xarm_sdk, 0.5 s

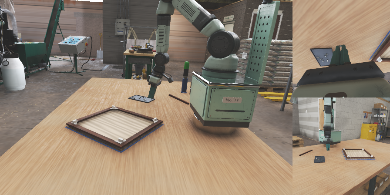R 291 -245 66, 19 -8 -98, 38 92 0, 6. Camera 373 879 396, -4 -96 -29, -100 3 5
arm.set_servo_cartesian([291.5, -244.6, 65.6, -180.0, 12.0, 157.6])
arm.set_gripper_position(55)

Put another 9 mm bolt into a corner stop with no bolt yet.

arm.set_servo_cartesian([294.5, -127.1, 77.7, -179.8, -4.3, 152.7])
arm.set_gripper_position(2)
